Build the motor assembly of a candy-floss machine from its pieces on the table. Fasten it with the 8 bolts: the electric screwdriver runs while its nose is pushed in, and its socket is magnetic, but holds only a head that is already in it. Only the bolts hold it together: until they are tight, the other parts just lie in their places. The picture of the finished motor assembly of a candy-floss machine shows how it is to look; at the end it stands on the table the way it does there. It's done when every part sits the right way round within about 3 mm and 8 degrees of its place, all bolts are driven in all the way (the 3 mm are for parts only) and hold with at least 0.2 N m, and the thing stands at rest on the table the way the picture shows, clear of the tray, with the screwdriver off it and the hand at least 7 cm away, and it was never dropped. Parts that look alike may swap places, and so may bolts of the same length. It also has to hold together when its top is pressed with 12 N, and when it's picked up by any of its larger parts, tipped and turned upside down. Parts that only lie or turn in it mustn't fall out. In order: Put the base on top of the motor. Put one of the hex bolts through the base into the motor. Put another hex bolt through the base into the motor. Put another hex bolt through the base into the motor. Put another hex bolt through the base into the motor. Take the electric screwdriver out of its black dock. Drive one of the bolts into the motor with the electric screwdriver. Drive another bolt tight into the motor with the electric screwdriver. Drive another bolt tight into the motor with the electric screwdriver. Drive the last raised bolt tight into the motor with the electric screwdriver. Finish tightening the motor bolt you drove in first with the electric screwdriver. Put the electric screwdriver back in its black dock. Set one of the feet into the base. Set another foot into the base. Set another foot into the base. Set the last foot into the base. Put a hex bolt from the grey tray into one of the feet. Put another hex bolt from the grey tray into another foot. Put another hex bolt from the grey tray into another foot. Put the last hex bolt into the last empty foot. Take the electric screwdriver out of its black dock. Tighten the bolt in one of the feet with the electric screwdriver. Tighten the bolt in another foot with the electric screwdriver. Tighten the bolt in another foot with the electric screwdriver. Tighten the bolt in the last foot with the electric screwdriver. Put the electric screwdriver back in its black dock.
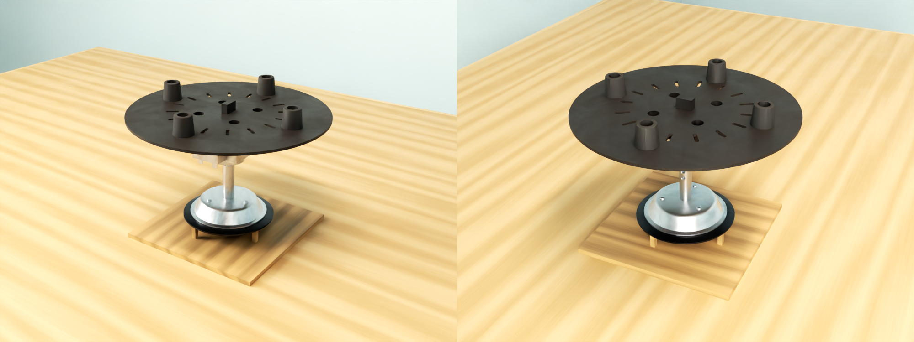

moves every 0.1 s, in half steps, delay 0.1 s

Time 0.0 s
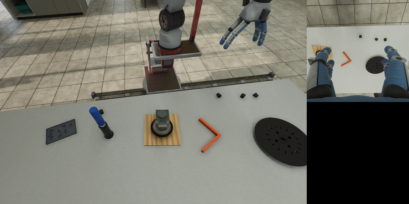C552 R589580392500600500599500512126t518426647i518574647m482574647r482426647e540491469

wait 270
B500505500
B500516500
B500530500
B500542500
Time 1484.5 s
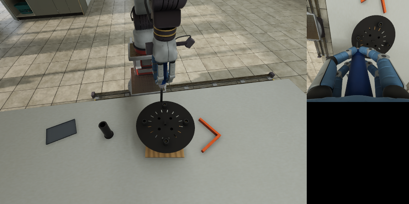C552 R503585344498600500523500403004t518491646i518511646m482510646r482491646e489499435

Ri504475486m504475486r504524486
Ri504475486m504475486r504524486
Ri504475486m504475486r504524486
Ri504475486m504475486r504524486
Ri504475486m504475486r504524486
Ri504475486m504475486r504524486
Ri504475486m504475486r504524486
Ri504475486m504475486r504524486
Ri504475486m504475486r504524486
Ri504475486m504475486r504524486
Ri504475486m504475486r504524486
Ri504475486m504475486r504524487
Ri504475486m504475486r504524487
Ri504475486m504475486r504524486
Ri504475486m504475486r504524486
Ri504475486m504475486r504524486
Ri504475486m504475486r504524487
Ri504475486m504475486r504524487
Ri504475486m504475486r504524486
Ri504475486m504475486r504524486
Ri504475486m504475486r504524486
Ri504475486m504475486r504524487
Ri504475486m504475486r504524487
Ri504475486m504475486r504524487
Ri504475486m504475486r504524486
Ri504475486m504475486r504524486
Ri504475486m504475486r504524487
Ri504475486m504475486r504524487
Ri504475486m504475486r504524487
Ri504475486m504475486r504524487
Ri504475486m504475486r504524487
Ri504475486m504475486r504524487
Ri504475486m504475486r504524487
Ri504475486m504475486r504524487
Ri504475486m504475486r504524487
Ri504475486m504475486r504524487
Ri504475486m504475486r504524487
Ri504475486m504475486r504524487
Ri504475486m504475486r504524487
Ri504475486m504475486r504524487
Ri504475486m504475486r504524487
Ri504475486m504475486r504524487
Ri504475486m504475486r504524487
Ri504475486m504475486r504524487
Ri504475486m504475486r504524487
Ri504475486m504475486r504524487
Ri504475486m504475486r504524487
Ri504475486m504475486r504524487
Ri504475486m504475486r504524487
Ri504475486m504475486r504524487
Ri504475486m504475486r504524487
Ri504475486m504475486r504524487
Ri504475486m504475486r504524487
Ri504475486m504475486r504524487
Ri504475486m504475486r504524487
Ri504475486m504475486r504524487
Ri504475486m504475486r504524487
Ri504475486m504475486r504524487
Ri504475486m504475486r504524487
Ri504475486m504475486r504524487
Ri504475486m504475486r504524487
Ri504475486m504475486r504524487
Ri504474486m504475486r504524487
Ri504474486m504475486r504524487
Ri504475486m504475486r504524487
Ri504475486m504475486r504524487
Ri504474486m504475486r504524487
Ri504474486m504475486r504524487
Ri504474486m504475486r504524487
Ri504475486m504475486r504524487
Ri504474486m504475486r504524487
Ri504474486m504475486r504524487
Ri504474486m504475486r504524487
Ri504474486m504475486r504524487
Ri504474486m504475486r504524487
Ri504474486m504475486r504524487
Ri504474486m504475486r504524487
Ri504474486m504475486r504524487
Ri504474486m504475486r504524487
R502500501i504474486m504475486r504524487
R510504499503500499500i504474486m504475486r504524487
R518510496i504474486m504475486r504524487
R518512496503500499500i504474486m504475486r504524487
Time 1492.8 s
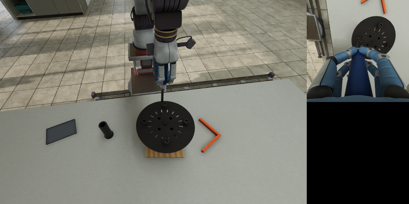C552 R505586344498600501523501403004t518491646i518510646m482510646r482491646e490499434

R513508501i504474486m504475486r504524487
Ri504474486m504475486r504524487
R502500501i504474486m504475486r504524487
Ri504474486m504475486r504524487
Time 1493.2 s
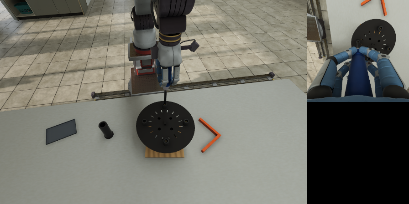C552 R507588344498600502523502403004t518491646i518510646m482510646r482491646e491500433

Ri504474486m504475486r504524487
Ri504474486m504475486r504524487
Ri504474486m504475486r504524487
Ri504474486m504475486r504524487
Ri504474486m504475486r504524487
Ri504474486m504475486r504524487
Ri504474486m504475486r504524487
Ri504474486m504475486r504524487
Ri504474486m504475486r504524487
Ri504474486m504475486r504524487
Ri504474486m504475486r504524487
Ri504474486m504475486r504524487
Ri504474486m504475486r504524487
Ri504474486m504475486r504524487
Ri504474486m504475486r504524487
Ri504474486m504475486r504524487
Ri504474486m504475486r504524487
Ri504474486m504475486r504524487
Ri504474486m504475486r504524487
Ri504474486m504475486r504524487
Ri504474486m504475486r504524487
Ri504474486m504475486r504524487
Ri504474486m504475486r504524487
Ri504474486m504475486r504524487
Ri504474486m504475486r504524487
Ri504474486m504475486r504524487
Ri504474486m504475486r504524487
Ri504474486m504475486r504524487
Ri504474486m504475486r504524487
Ri504474486m504475486r504524487
Ri504474486m504475486r504524487
Ri504474486m504475486r504524487
Ri504474486m504475486r504524487
Ri504474486m504475486r504524487
Ri504474486m504475486r504524487
Ri504474486m504475486r504524487
Ri504474486m504475486r504524487
Ri504474486m504475486r504524487
Ri504474486m504475486r504524487
Ri504474486m504475486r504524487
Ri504474486m504475486r504524487
Ri504474486m504475486r504524487
Ri504474486m504475486r504524487
Ri504474486m504475486r504524487
Ri504474485m504475486r504524486
Ri504474485m504475486r504524486
Ri504474486m504475486r504524487
R502502501501500503500i504474486m504475486r504524487
R504506500500500504500i504474486m504475486r504524487
R504508500i504474485m504475486r504524486
R502506501i504474485m504475486r504524486
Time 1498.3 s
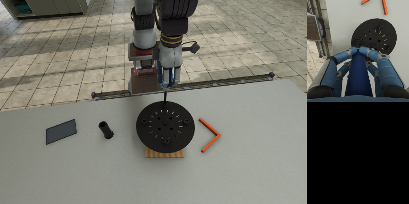C552 R507589344496600502523502403004t518491646i518510646m482510646r482491646e491500432

R500506500i504474486m504475486r504524487
R500504500i504474486m504475486r504524487
R500504500i504474485m504475486r504524486
R500504500i504474485m504475486r504524486
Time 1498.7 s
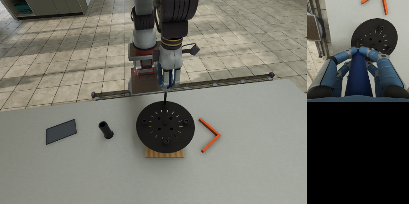C552 R507591344496600501523502403004t518491646i518510646m482510646r482491646e492501432

R502504501i504474485m504475486r504524486
R502502501i504474486m504475486r504524487
R500498500i504474486m504475486r504524487
Ri504474486m504475486r504524487
Ri504474485m504475486r504524486
